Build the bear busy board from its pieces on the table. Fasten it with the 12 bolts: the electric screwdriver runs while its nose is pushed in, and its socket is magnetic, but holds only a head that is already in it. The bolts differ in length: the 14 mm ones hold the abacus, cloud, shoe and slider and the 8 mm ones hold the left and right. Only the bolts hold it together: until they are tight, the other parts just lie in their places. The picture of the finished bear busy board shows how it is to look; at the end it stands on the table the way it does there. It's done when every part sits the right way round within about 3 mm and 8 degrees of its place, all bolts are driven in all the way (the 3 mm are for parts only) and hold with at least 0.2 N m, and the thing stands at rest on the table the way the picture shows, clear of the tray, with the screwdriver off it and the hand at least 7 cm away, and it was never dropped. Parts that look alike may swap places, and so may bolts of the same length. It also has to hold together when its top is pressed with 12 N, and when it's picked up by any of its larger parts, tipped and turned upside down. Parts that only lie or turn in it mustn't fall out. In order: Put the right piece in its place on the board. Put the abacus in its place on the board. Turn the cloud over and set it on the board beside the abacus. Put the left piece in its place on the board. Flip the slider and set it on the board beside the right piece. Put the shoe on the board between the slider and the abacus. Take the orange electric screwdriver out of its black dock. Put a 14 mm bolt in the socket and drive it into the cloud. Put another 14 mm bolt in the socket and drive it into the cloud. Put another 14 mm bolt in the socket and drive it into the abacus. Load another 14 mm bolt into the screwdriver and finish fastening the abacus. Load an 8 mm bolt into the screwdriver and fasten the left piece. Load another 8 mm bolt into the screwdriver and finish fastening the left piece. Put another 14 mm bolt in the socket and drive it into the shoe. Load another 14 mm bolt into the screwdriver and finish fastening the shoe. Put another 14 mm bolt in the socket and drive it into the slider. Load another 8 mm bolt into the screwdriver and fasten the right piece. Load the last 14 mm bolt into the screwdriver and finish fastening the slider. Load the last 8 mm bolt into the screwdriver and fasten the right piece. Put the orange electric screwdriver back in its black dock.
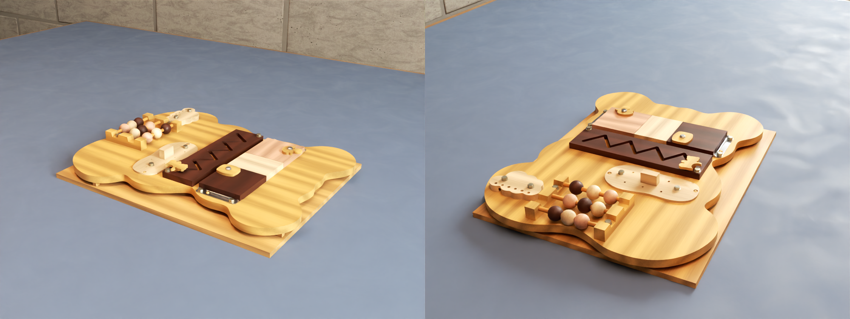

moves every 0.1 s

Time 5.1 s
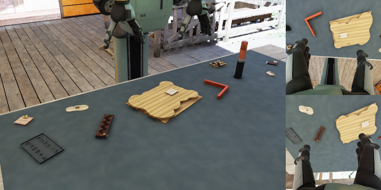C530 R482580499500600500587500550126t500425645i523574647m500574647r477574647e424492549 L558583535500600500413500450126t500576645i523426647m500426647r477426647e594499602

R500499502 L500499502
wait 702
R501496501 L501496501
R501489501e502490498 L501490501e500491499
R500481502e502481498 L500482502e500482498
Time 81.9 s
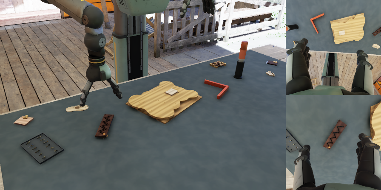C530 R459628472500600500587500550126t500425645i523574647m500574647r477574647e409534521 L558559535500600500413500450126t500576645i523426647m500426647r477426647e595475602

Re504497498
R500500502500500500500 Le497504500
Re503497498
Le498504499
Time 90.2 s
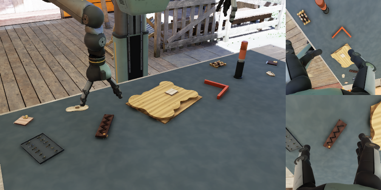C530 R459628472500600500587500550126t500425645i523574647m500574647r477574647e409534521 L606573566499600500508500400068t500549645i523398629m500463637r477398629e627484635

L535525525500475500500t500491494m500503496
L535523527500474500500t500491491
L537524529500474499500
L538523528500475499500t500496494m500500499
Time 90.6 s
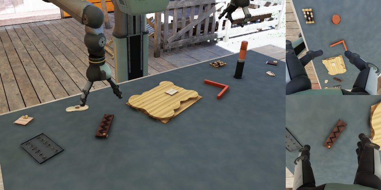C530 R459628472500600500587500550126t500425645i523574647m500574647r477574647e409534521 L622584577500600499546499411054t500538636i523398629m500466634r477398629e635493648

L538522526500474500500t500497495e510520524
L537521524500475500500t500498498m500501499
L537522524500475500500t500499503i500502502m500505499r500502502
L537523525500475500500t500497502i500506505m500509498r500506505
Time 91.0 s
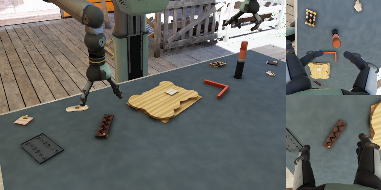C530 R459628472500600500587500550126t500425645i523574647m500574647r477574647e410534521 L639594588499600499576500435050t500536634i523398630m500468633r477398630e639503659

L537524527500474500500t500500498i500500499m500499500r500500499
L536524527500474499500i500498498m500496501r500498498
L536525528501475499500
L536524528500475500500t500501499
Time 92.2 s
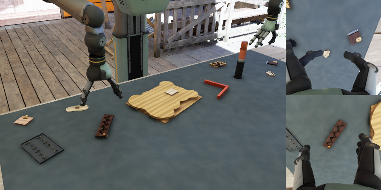C530 R459628472500600500587500550126t500425645i523574647m500574647r477574647e409534521 L687627622498600499589502546052t500535631i523397629m500466633r477397629e642528674

L535523525500475500500
L534522526500475500500e504514483
Re503499498 L535522527500475499500
L530524524500478499500e504521474
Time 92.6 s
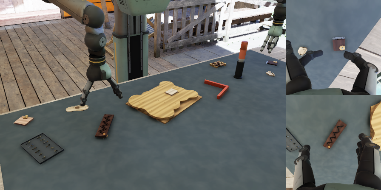C530 R459628472500600500587500550126t500425645i523574647m500574647r477574647e409534521 L703637632499600498566502575052t500536631i523397629m500466633r477397629e643533667

Re503498498 L523526517500483499500
L514533515501488500500e501529474
L507527505500495500500
L502513499
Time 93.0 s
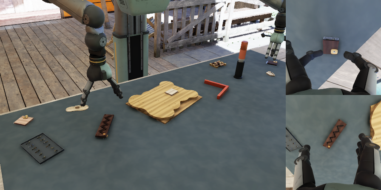C530 R459628472500600500587500550126t500425645i523574647m500574647r477574647e409534521 L709649636498600498554503584052t500536631i523397629m500466633r477397629e644543656

L499506500
hold
hold
hold
hold
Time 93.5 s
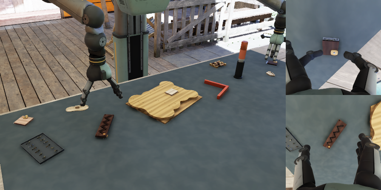C530 R459628472500600500587500550126t500425645i523574647m500574647r477574647e409534521 L709650636499600498555502584052t500536631i523397629m500466633r477397629e644544656

hold
hold
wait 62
L498505497
L498511492500499499500
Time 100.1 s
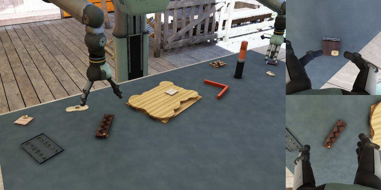C530 R459628472500600500587500550126t500425645i523574647m500574647r477574647e409534521 L709651635499600498555503584052t500536631i523397629m500466633r477397629e644545655

L498514492
L498514497
L498513500
L499512500
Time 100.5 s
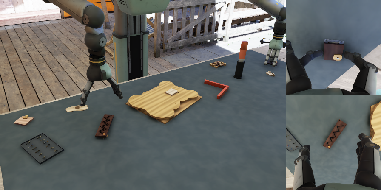C530 R459628472500600500587500550126t500425645i523574647m500574647r477574647e409534521 L708658633499600498554502584052t500536631i523397629m500466633r477397629e643549651

L499510500
L500507500
hold
L499501500
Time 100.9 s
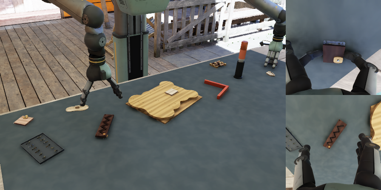C530 R459628472500600500587500550126t500425645i523574647m500574647r477574647e409534521 L709660633499600498554502584051t500535631i523397629m500466633r477397629e642553648

hold
Lt500499500m500501499
Lt500495498m500504497
Lm500505498
L498501500t500499500m500501500
Lt500497500i500503503m500507499r500503503
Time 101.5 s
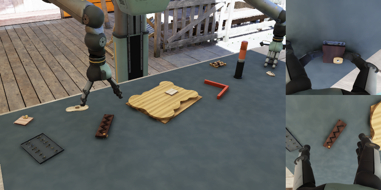C530 R459628472500600500587500550126t500425645i523574647m500574647r477574647e409534521 L709661633499600498554502584048t500533629i523397629m500467631r477397629e642553648

R499499501 Lt500493499i500506505m500513497r500506505
Lt500491498i500506505m500515495r500506505
Li500506505r500506505
Lt500490496i500506505m500515493r500506505
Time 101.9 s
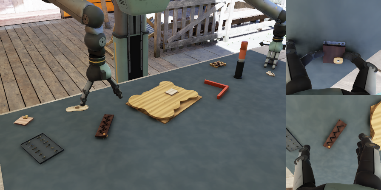C530 R459628472500600500587500550126t500425645i523574647m500574647r477574647e409534521 L709661633499600498554502584045t500533629i523403634m500470631r477403634e642553648

Li500506505r500506505
Li500506505r500506505
Li500507505r500507505
hold
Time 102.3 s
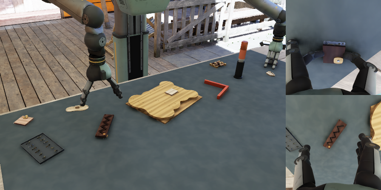C530 R459628472500600500587500550126t500425645i523574647m500574647r477574647e409534521 L709661632499600497554503584045t500533629i523406636m500470631r477406636e642553648

hold
hold
L500500503501500499500
hold
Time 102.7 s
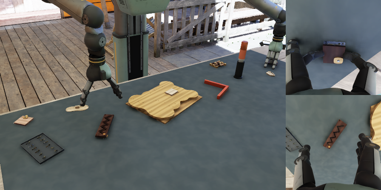C530 R459628472500600500587500550126t500425645i523574647m500574647r477574647e409534521 L708660632499600497554503584045t500533629i523406637m500470631r477407637e642553649

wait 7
R499499501
R497499502e501496499 L500499502
R495498504 L500497502
R495499503 L499493502i500505503
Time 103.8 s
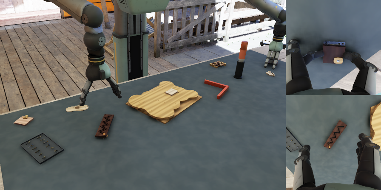C530 R458628472500600500586500550126t500425645i523574647m500574647r477574647e409533522 L709660632499600497554503584045t500533629i523408638m500470631r477409638e642552648

R497500502 L498489502i500504503r500503502
L499480501i500504502r500503502
L497474499500501500500i500504502
L491472498500503500500i500502501m500515494
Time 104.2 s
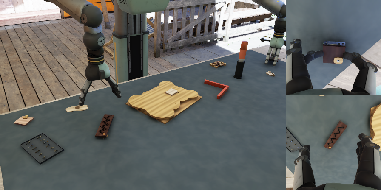C530 R457628473500600500587500550126t500425645i523574647m500574647r477574647e408533522 L708653632500600498554502584045t500533629i523414641m500470631r477412641e643545654

L482475497500507500500i500504502
L469481493500513500500i500504502
L458487488500519500500
L452493484500523500500i500503501
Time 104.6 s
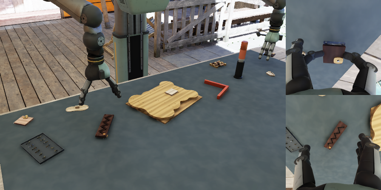C530 R457628473500600500587500550126t500425645i523574647m500574647r477574647e408533522 L696644629500600498570502572045t500533629i523418643m500470631r477412641e643536669

L452498482500524500500i500503501
L452500482500524500500i500503501
L452500483500524500500i500503501
L452499485500524500500
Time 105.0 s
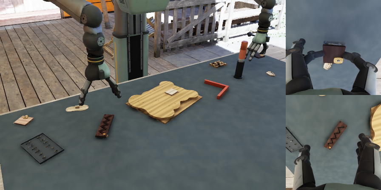C530 R457628473500600500587500550126t500425645i523574647m500574647r477574647e408533522 L675644621500600498591500542045t500533629i523421645m500470631r477412641e641535678

L452499486500524500500
L451498485500524500500
L450497482500524500500
L448497482500524500500
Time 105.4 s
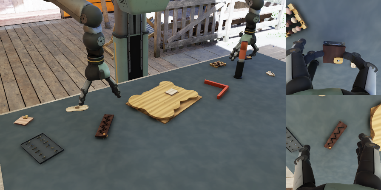C530 R457628473500600500587500550126t500425645i523574647m500574647r477574647e408533522 L654643614501600498600499506045t500533629i523422645m500470631r477412641e641535679

L449497484501524500500
L450498484501524500500e506498480
L451498482500524501500
L451498479500524501500e507498466
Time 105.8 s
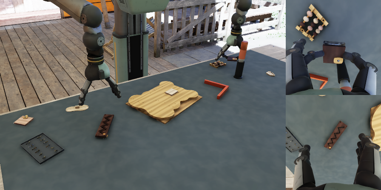C530 R457628473500600500587500550126t500425645i523574647m500574647r477574647e408533522 L631643607501600499595499469045t500533629i523422645m500470631r477412641e643535671

L452498477500524500500
L454499474500524500500
L454501473500524501500e502500446
Re504497498 L460499472501524500500
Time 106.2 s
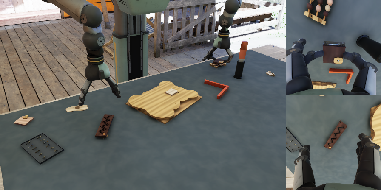C530 R457628473500600500587500550126t500425645i523574647m500574647r477574647e408535522 L610643596500600499578499437045t500533629i523422645m500470631r477412641e644535651

L464495469500524500500e494499445
R501498500500500500500e504495497 L463496464500524501500
L465499464501524500500
L468496461500524500500
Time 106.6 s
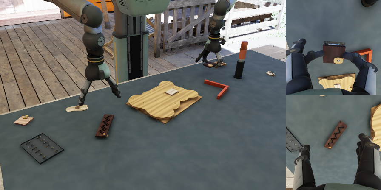C530 R457628472500600500587500550126t500425645i523574647m500574647r477574647e409533522 L594641580501600500549500413045t500533629i523422645m500470631r477412641e640534626

R499500502 L468498463500524501500
L469498462499524501500
L470499462500524500500
L470500461500525500500
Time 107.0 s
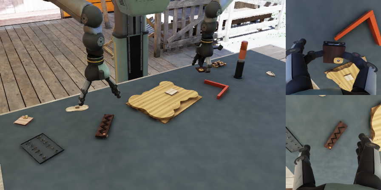C530 R457628473500600500587500550126t500425645i523574647m500574647r477574647e408533522 L580641564501600501514501401045t500533629i523422645m500470631r477412641e629534605

L470500461500524500500
L470500460500524500500
L469499459500524500500
L468498458500524501500e458496464
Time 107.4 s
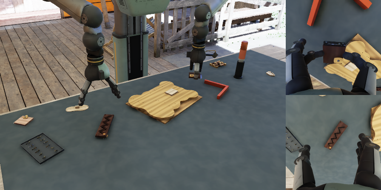C530 R457628472500600500587500550126t500425645i523574647m500574647r477574647e408533522 L566641546501600502477502403045t500533629i523422645m500470631r477412641e614534588

Re502501499 L468497458499524501500
L467497458499524500500
L469499463500523500500e452499473
Re503499498 L474501467500520500500
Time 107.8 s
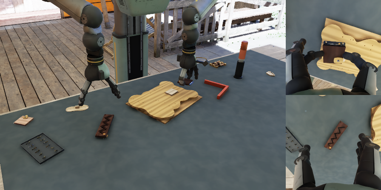C530 R457628472500600500587500550126t500425645i523574647m500574647r477574647e408532522 L552641527501600502444502417045t500533629i523422645m500470631r477412641e594533575

L480510476499515500500
L489515488499508500500
L496514495499503501500
L500511501
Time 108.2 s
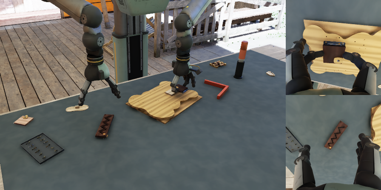C530 R457628472500600500587500550126t500425645i523574647m500574647r477574647e408533522 L546646520501600502432502427045t500533629i523422645m500470631r477412641e584537571

hold
L500499501
hold
hold
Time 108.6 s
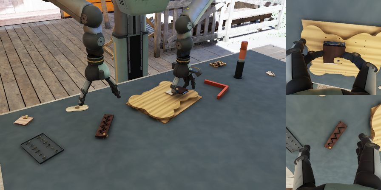C530 R457628473500600500587500550126t500425645i523574647m500574647r477574647e408533522 L546648520500600502432501427045t500533629i523422645m500470631r477412641e583538571

hold
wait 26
L501500502m500513495
L502505502500501499500t500492497m500510497
L503509502t500494497m500508497
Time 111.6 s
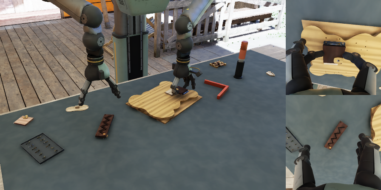C530 R457628473500600500587500550126t500425645i523574647m500574647r477574647e408533522 L546649520501600502432502427045t500533629i523422645m500470631r477412641e583538571

L502511502m500506498
L503511503t500495498m500505498
Lt500496498i500498499m500505498r500499499
Lt500497499i500496498m500504499r500498498
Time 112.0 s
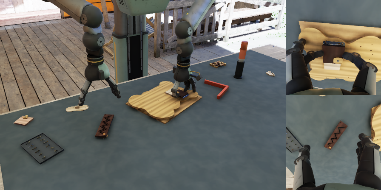C530 R457628472500600500587500550126t500425645i523574647m500574647r477574647e408533522 L547653520501600502432502427045t500532629i523422645m500469631r477413641e583541571

L500499501i500494498r500497498
Li500494497r500499499
Lt500498499i500495497m500503499r500501500
Li500496497r500500499
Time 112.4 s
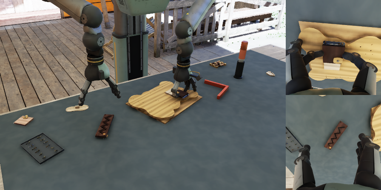C530 R457628472500600500587500550126t500425645i523574647m500574647r477574647e408533522 L547653520501600502432502427045t500532629i523415641m500469631r477412640e583541571

Li500496498r500500499
Li500496498r500499499
Lr500499500
Li500498499
Lr500499500
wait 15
Lt500498500
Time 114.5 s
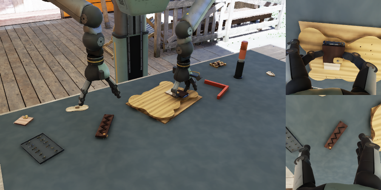C530 R457628473500600500587500550126t500425645i523574647m500574647r477574647e408533522 L547653520501600502432502427046t500532629i523410639m500469631r477410639e583541571

hold
Lm500504498
hold
hold
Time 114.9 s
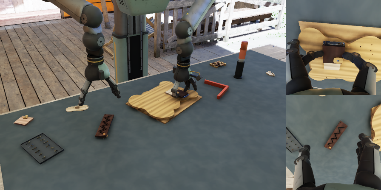C530 R457628473500600500587500550126t500425645i523574647m500574647r477574647e408533522 L547653520501600502432502427045t500532629i523410639m500469631r477410639e583541571

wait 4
Lm500503499
hold
hold
L500500502
L500503501502500500500
L499505501
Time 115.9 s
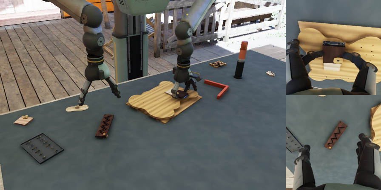C530 R457628473500600500587500550126t500425645i523574647m500574647r477574647e408533522 L547654520501600503432503427046t500532629i523410639m500469631r477410639e582542571

L498504502501500500500
L500502503
Lr500499499
L501500503
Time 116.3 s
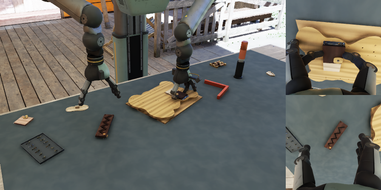C530 R457628473500600500587500550126t500425645i523574647m500574647r477574647e408533522 L546655521502600504432504427046t500532629i523410638m500469631r477410639e580543571

L501501503
L501502502
Lt500497499
hold
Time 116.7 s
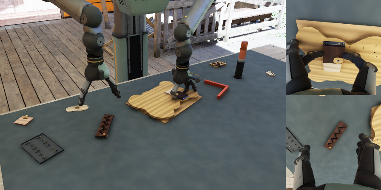C530 R457628473500600500587500550126t500425645i523574647m500574647r477574647e408533522 L547656521502600504432504427046t500532629i523409638m500469631r477409638e580543571

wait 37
L501500502
Lt500499500i500501500m500502500
Lt500500499i500499500m500501500
Lt500501500i500499500m500499500
Li500501500
